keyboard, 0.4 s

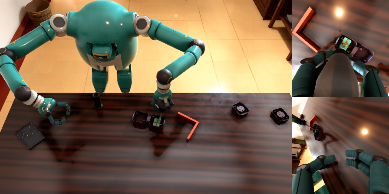R -388 1022 707, 69 72 -5, -60 53 -60, 20, tips 0 -19 129, 12 18 131, -12 18 131. L 91 1037 780, 0 100 0, -98 0 -18, 21, tips 0 20 145, 12 -23 146, -12 -13 145. Base. Camera 1935, 1 77 64, 100 -1 0

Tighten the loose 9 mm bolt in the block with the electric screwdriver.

L> x15
